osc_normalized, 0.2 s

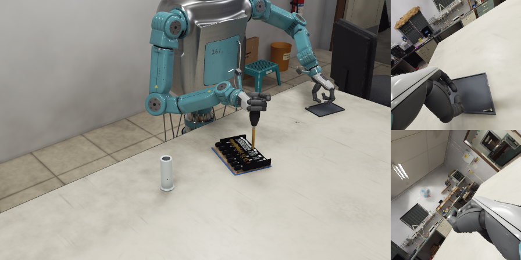R 571 -184 225, 87 50 8, 50 -87 3, 0, tips 36 63 103, 19 34 72, 5 33 71. L 453 330 19, 8 -16 -98, -95 -30 -3, 3, tips 18 -34 107, 18 -60 108, 6 -43 74. Base. Camera 1350 -1232 823, -65 58 -48, 67 75 0

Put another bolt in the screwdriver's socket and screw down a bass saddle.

[-0.008, 0.007, -0.002, 0.000, 0.000, 0.000, 1.00, 0.000, 0.000, 0.000, 0.000, 0.000, 0.000, 0.000, 0.000, 0.000, 0.000, 0.000, 0.000, 0.000, 0.000, 0.000, 0.95, 0.000, 0.000, 0.000, 0.000, 0.000, 0.000, 0.000, 0.000, 0.000, 0.000, 0.000, 0.000]
